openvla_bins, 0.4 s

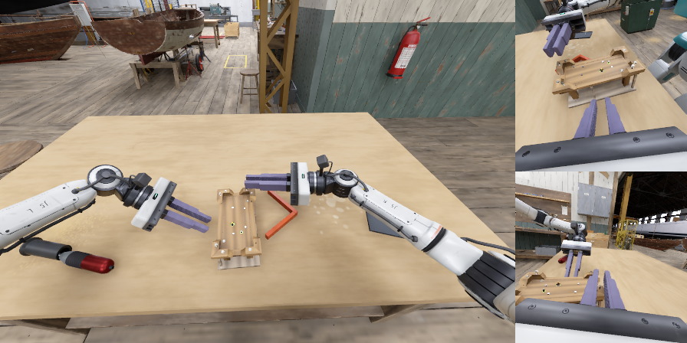R -23 30 538, -98 -1 18, 14 -65 75, 14. L -153 150 529, 76 50 41, -5 68 -73, 20. Base. Camera 1275, 0 -73 -68

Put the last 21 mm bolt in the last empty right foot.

151 130 127 84 144 123 51 128 128 128 128 128 128 40 128 128 128
